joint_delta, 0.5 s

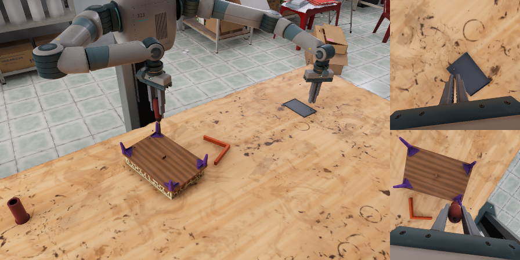R joints 92 44 -91 125 -89 89 -30, 492 -185 965, 0 0 -100, -94 -34 0, 35. L joints 69 56 -75 57 -99 81 -31, 661 607 816, 0 0 -100, -52 -86 0, 7. Torso joints 704. Base. Camera 1458 -644 1684, -66 44 -62, 55 83 0

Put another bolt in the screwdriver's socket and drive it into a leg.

R494500497500492497500465 L500499500499500500500502 B500500500
